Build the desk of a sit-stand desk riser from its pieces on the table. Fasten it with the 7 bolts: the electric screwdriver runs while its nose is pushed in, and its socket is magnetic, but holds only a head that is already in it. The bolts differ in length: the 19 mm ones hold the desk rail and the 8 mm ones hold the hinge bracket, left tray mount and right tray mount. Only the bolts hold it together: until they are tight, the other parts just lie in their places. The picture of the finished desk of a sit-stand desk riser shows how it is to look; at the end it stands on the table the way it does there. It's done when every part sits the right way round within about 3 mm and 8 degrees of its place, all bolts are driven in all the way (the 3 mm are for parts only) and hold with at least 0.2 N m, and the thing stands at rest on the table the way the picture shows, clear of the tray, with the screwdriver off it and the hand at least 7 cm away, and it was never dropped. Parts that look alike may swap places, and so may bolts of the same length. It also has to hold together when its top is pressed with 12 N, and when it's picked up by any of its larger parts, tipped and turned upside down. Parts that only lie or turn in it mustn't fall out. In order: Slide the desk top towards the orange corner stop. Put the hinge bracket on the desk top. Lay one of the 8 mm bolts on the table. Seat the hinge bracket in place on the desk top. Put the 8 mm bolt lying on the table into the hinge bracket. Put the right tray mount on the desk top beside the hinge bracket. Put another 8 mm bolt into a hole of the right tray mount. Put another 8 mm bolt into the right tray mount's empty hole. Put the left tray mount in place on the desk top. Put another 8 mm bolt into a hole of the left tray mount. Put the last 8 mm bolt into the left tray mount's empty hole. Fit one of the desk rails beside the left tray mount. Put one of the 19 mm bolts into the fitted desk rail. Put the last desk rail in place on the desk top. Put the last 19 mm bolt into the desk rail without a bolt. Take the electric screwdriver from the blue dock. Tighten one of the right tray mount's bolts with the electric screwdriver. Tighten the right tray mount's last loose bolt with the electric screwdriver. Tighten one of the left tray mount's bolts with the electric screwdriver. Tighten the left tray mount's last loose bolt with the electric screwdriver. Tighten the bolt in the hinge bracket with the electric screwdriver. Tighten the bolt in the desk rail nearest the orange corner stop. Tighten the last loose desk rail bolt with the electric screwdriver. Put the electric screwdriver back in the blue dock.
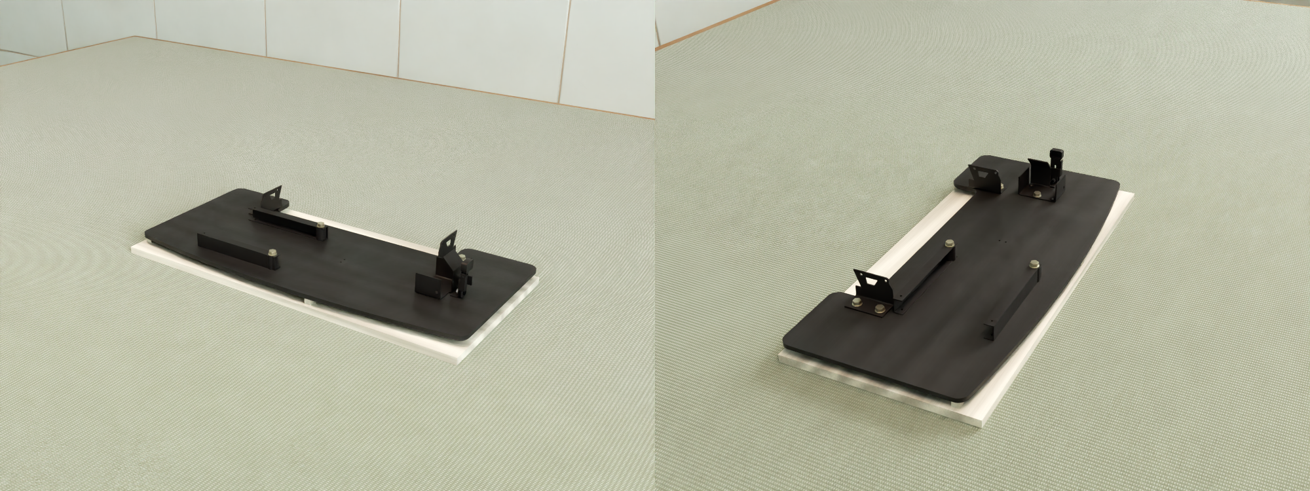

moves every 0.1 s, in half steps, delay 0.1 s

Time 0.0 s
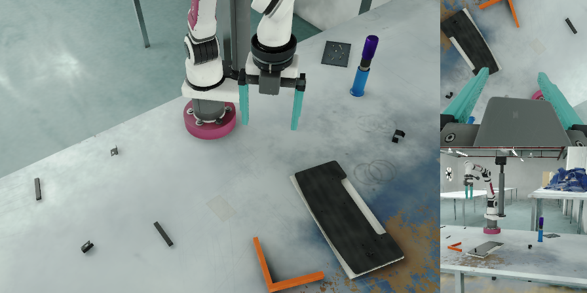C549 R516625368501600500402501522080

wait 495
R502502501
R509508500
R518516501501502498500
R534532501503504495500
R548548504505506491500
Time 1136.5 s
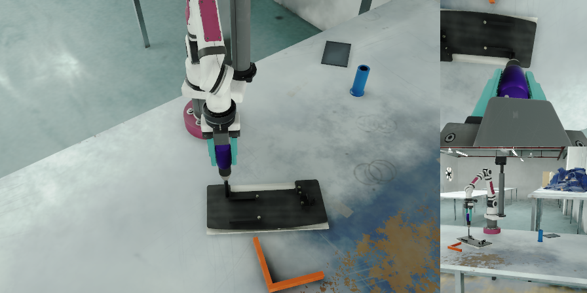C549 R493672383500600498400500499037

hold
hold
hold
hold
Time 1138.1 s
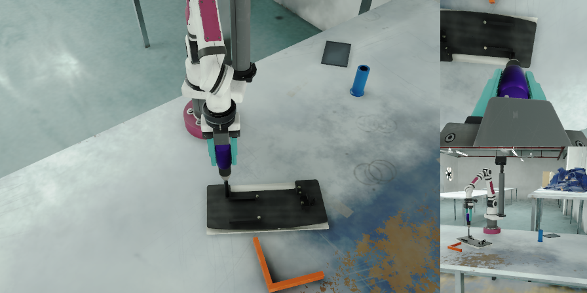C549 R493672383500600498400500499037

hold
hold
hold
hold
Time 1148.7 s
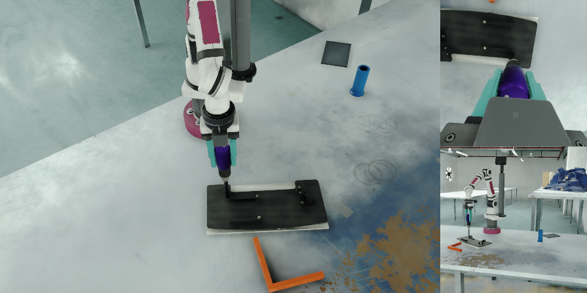C549 R492674383502600498400502499037

R487502499500502491500
R487502499501502489500
R487504499500500488500
R487504499499500490500
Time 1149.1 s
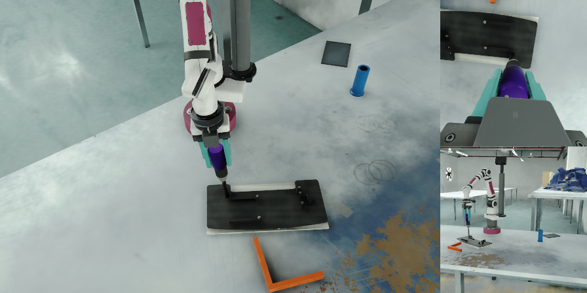C549 R489674383510600498400510499037

R487504499500500488500
R485504498500500488500
R487504499500500488500
R487504499499500490500
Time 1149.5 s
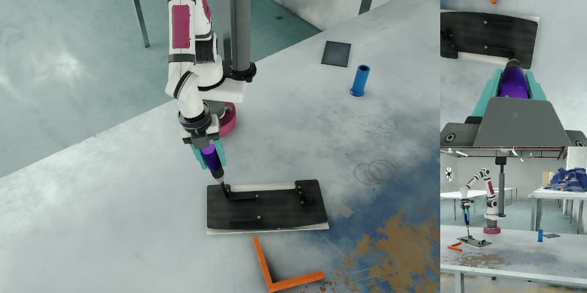C549 R486674383519598499402519499037

R485504498499502490500
R485504498500502488500
R485504498500500488500
R487504499499500490500
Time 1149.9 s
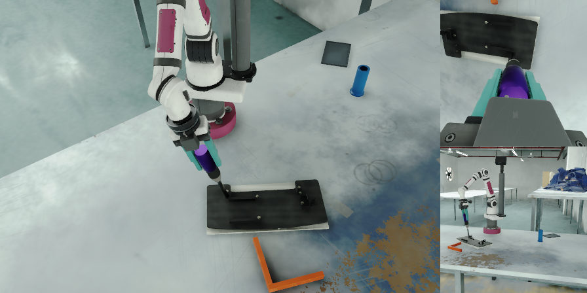C549 R483675383527596499404527499037

R487504499499500490500
R487504499499502490500
R487504499500502491500
R489504499499500493500
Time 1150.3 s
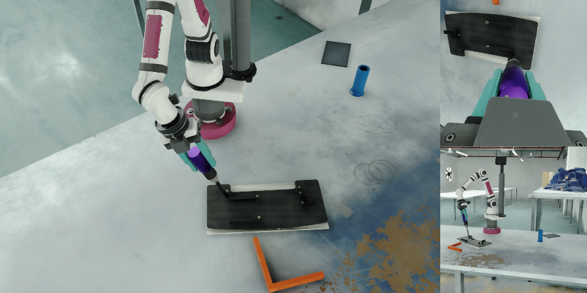C549 R480676383535594499406535499037

R489504499498500495500
hold
R497500498500500500500
R498496499
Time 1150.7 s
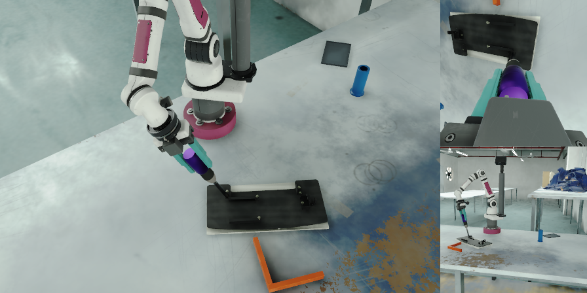C549 R479676383539592499408539499037

R498494499
R500492500
R500488500
R502478501
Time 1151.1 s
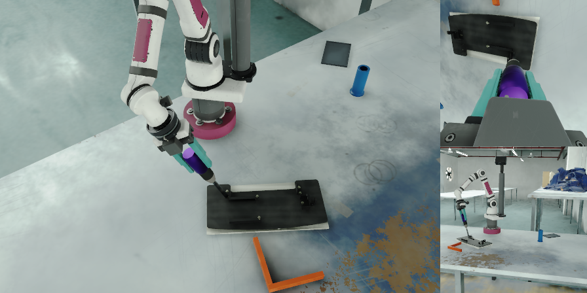C549 R478675383538592499408538499037

R502466501
R506464501503500504500
R513472505504500509500
R523480508506498515500
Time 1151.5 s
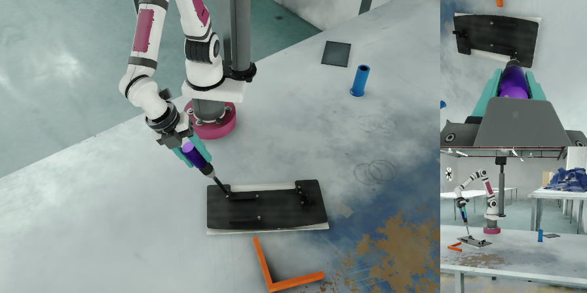C549 R479670383537593499407537499037

R530486512508498523500
R534490512505498528500
R538490510501498531500
R537490507496498528500
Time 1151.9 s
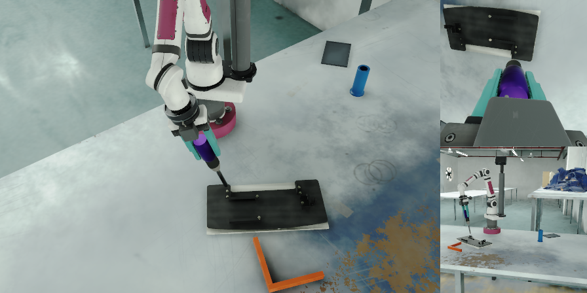C549 R485667385521598504402521499037

R532490504493500524500
R524492502493500517500
R518494501494500510500
R512496500
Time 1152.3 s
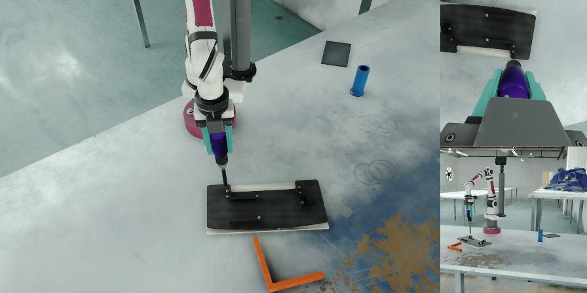C549 R491665387503600500400503498037

hold
hold
hold
hold
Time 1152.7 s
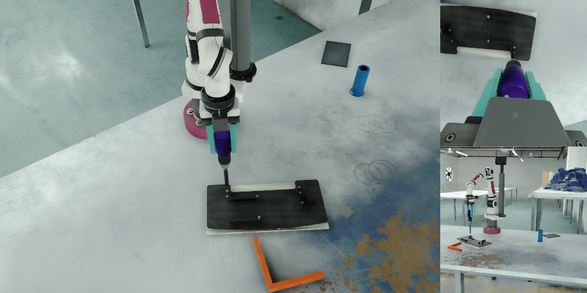C549 R493665387501600499400501498037

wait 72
R499502502
R498518503497500501500
R499536506497502501500
R500540509
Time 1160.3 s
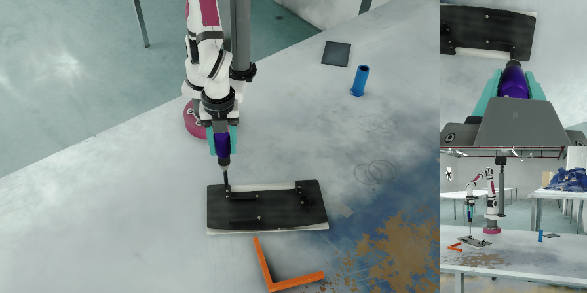C549 R492668387501600498400501499037

R501522507
R501506503
R500498500
hold
hold
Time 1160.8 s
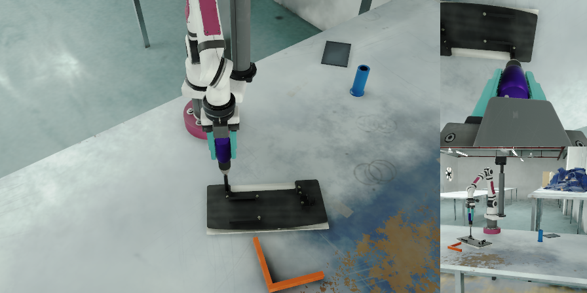C549 R492672388501600498400501499037

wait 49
R503498499
R503500499501500503500
R503500499
hold
hold
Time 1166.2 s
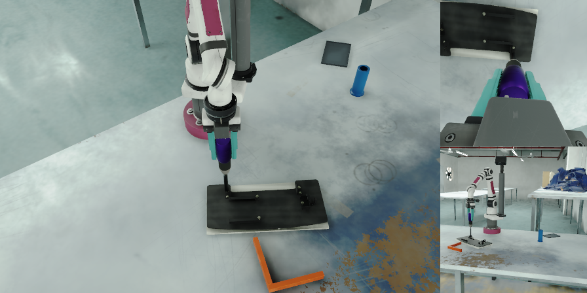C549 R493672388499600498400499499037

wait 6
R500500500
R497502501
R497502501499500497500
hold
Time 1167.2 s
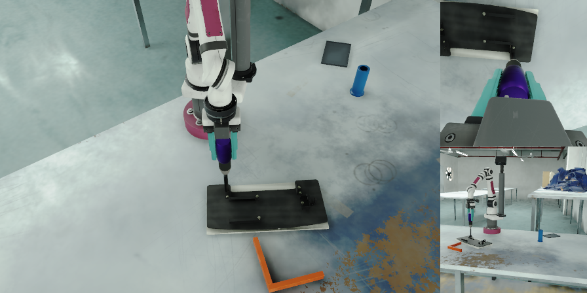C549 R493673388500600498400500499037

hold
hold
hold
hold
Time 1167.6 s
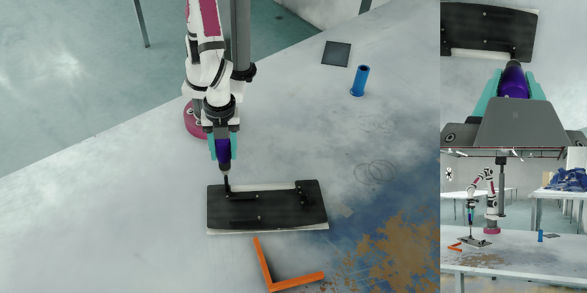C549 R493673388501600498400501499037

hold
hold
hold
hold
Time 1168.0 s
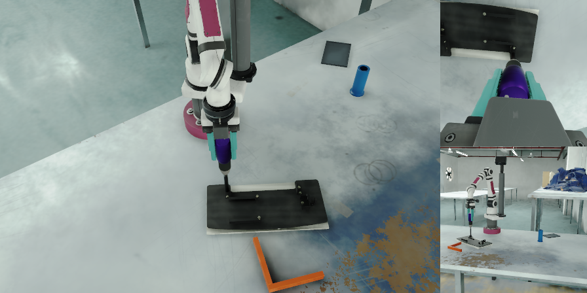C549 R493673388501600498400501499037

R500500500
R500502500
hold
R500504500
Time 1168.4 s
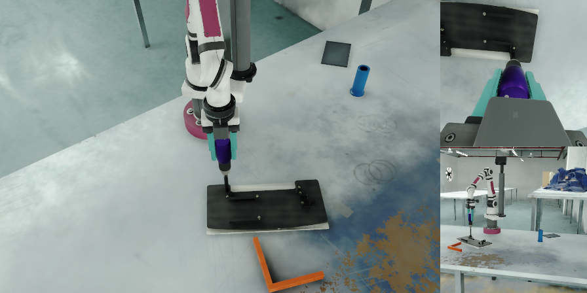C549 R493673388501600498400501499037

R500504500
R500506500
R500506500
R500506500
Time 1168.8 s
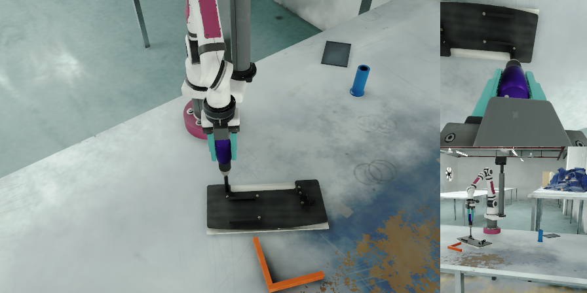C549 R493674388501600498400501499037

hold
hold
hold
hold
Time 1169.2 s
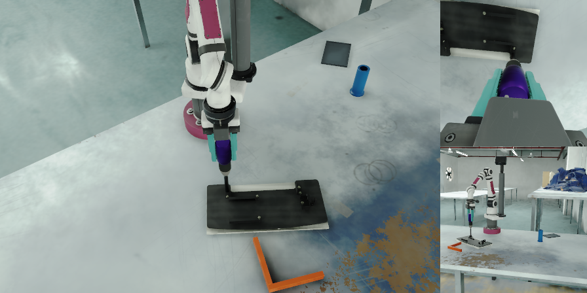C549 R493674388501600498400501499037

R500506500
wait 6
R500506500
hold
hold
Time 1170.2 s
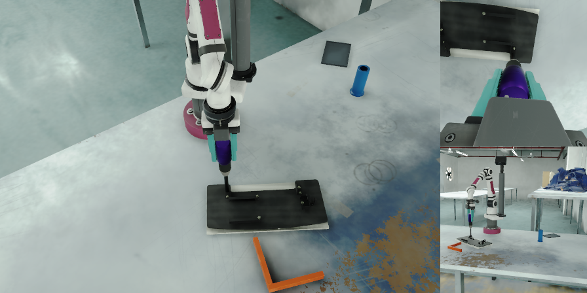C549 R493674388500600498400500499037

hold
hold
hold
hold
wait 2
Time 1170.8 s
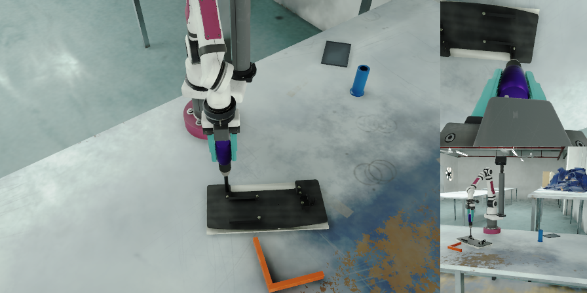C549 R493674388500600498400500499037

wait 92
R500502500
R500500500
R499498502
R497500501
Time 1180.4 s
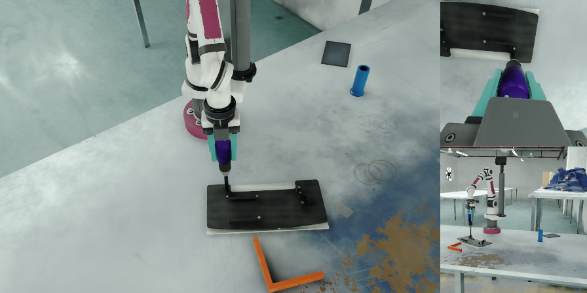C549 R493674388500600498400500499037

R494502499499500497500
R491502500500500496500
R488502500499500493500
R486502501499500490500
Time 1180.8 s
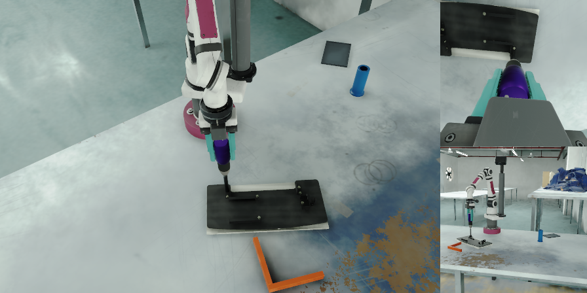C549 R492673388504600498400504499037

R484502500499500490500
R484502500500502491500
R485504498500502491500
R485504498500500491500
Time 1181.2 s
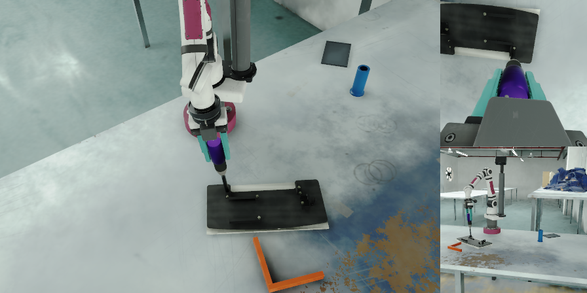C549 R488674388512599498401512500037

R485504498499500490500
R484504500499500490500
R487504499498500492500
R487504499498500492500
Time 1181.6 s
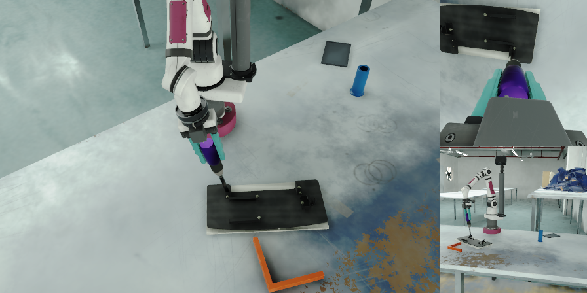C549 R486674388520598498402520499037

R485504498499500490500
R485504498499502490500
R485504498499502490500
R485504498499500490500
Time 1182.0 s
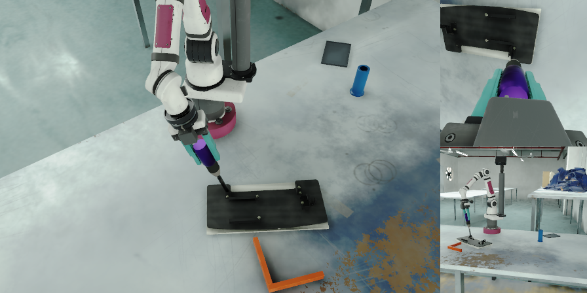C549 R483675388528596498404528499037

R485504498499500490500
R485504498498502492500
R488504498499502493500
R489504499498500495500
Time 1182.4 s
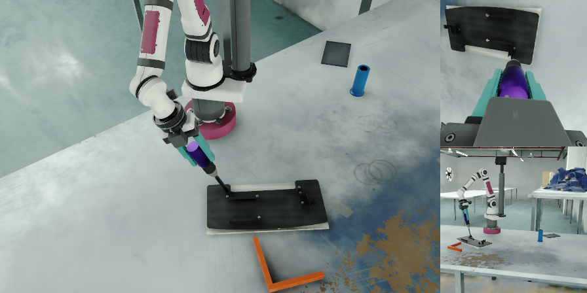C549 R480676388536593498407536500037

R492502498497500496500
R494502499
R497500498
R498498499
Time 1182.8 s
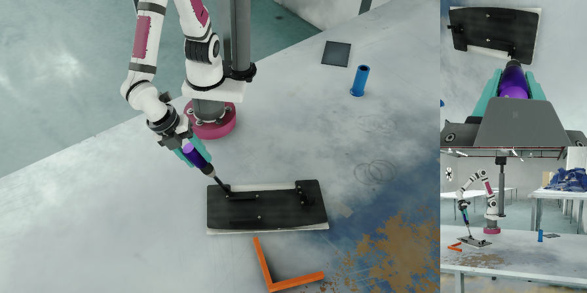C549 R478676387540592499408540500037

R498494499499500502500
R498490499
R501484498
R501478498
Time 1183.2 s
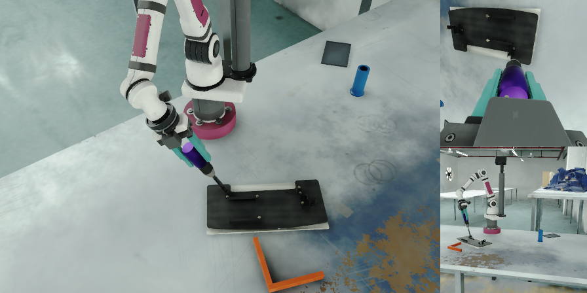C549 R478675387539592498408539499037

R502468497
R507464495502500501500
R518472489504498505500
R530484483508496507500
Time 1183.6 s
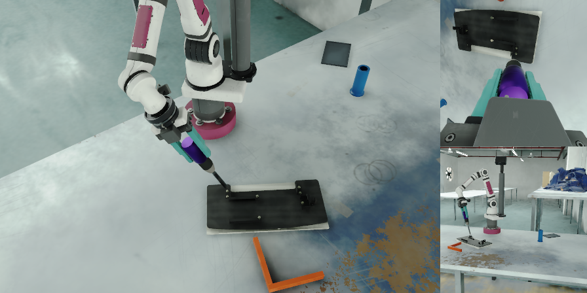C549 R479670387539592499408539500037

R543490476508496509500
R553490470508496511500
R562490468507496513500
R568490469506498515500
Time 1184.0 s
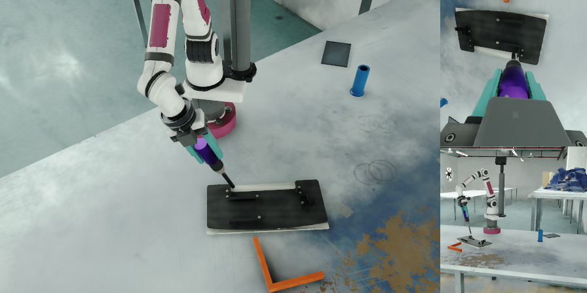C549 R488667381530595506405530499037

R575490473503498515500
R578490475501498514500
R581494479499498513500
R586494482498500512500
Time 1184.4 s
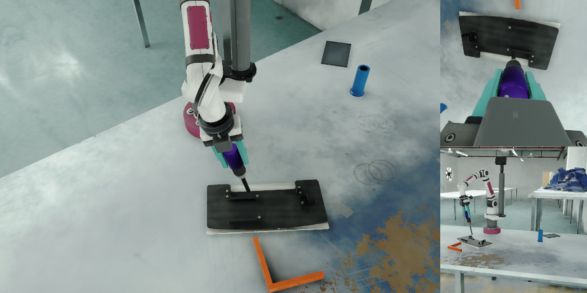C549 R504665376517598510402518498037

R590492487495500513500
R593488490493500512500
R596492497491500511500
R596496501491502508500
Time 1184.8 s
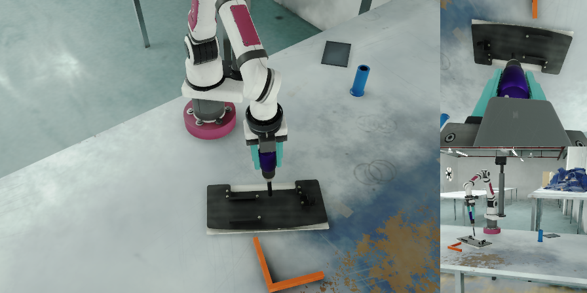C549 R520664373508599507400508497037

R588506506492502507500
R574512507491502504500
R553508507492500502500
R532500504
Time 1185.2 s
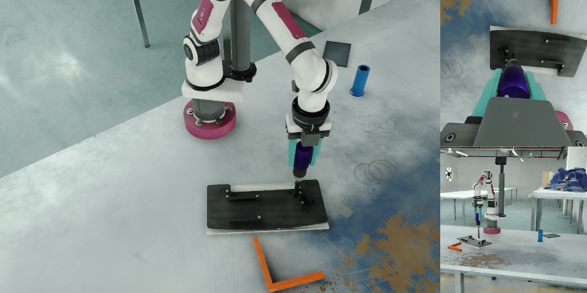C549 R540665375501600499400501498037

hold
hold
hold
hold
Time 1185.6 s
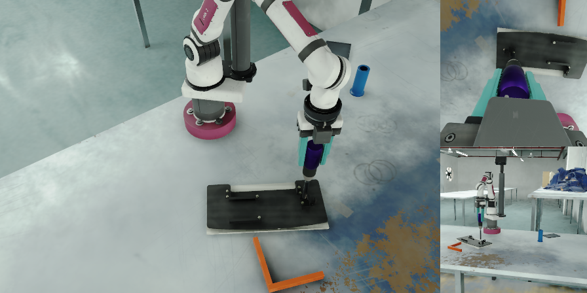C549 R542665375501600499400501498037

hold
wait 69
R500506500
R502522501
R502536501502500501500
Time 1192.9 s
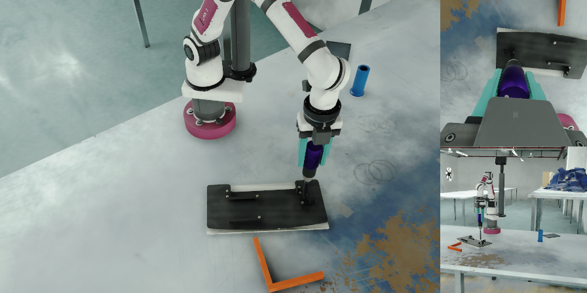C549 R542666375501600499400501498037

R500530500
hold
hold
hold
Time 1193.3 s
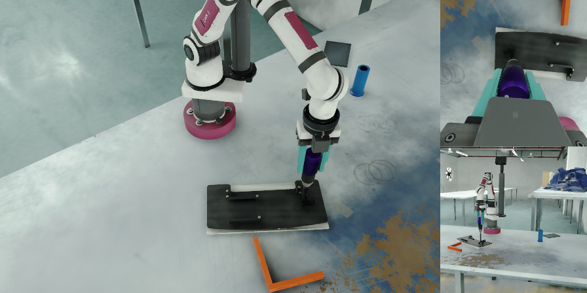C549 R542671375500600499400500498037

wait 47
R502498501
R502500501501498503500
R503500499
hold
hold
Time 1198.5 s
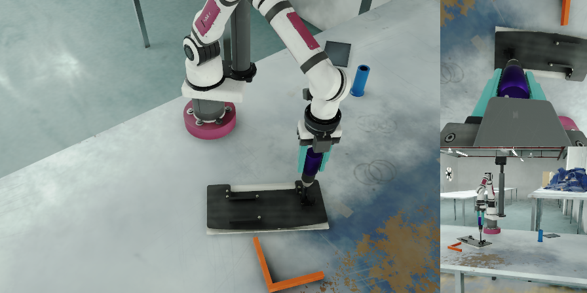C549 R543671375499600500400499497037

R500498500
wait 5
R500500500
R499502502498502499500
R499502502
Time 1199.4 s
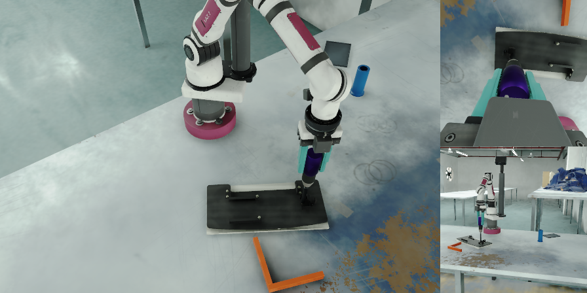C549 R543672375499600499400499497037

R499500502
hold
hold
hold
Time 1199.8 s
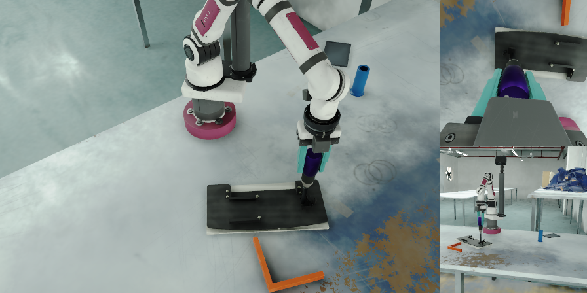C549 R543672375500600499400500498037

hold
hold
hold
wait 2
R499500497503500499500
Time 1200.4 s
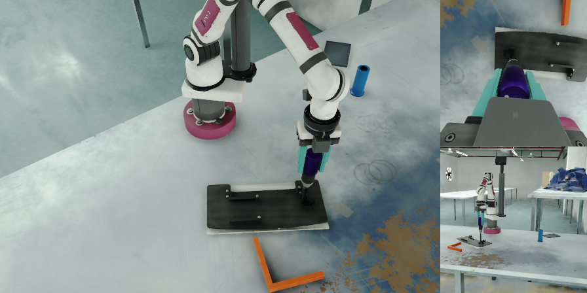C549 R543672375500600499400500498037

R498500495
hold
hold
hold
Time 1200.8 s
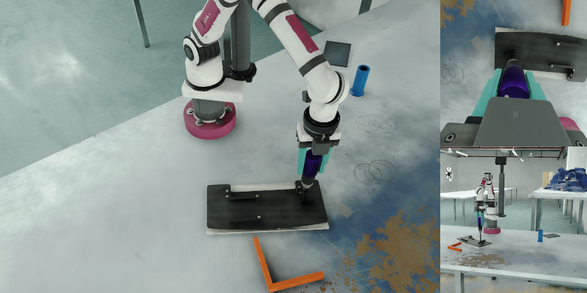C549 R542672375500600500400500498037

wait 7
R500500500
R500502500
R500504500
R500506500
R500508500
hold
hold
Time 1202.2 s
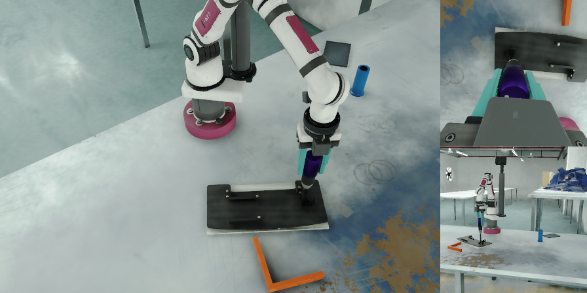C549 R542673374500600500400500498037

R500506500
hold
hold
hold
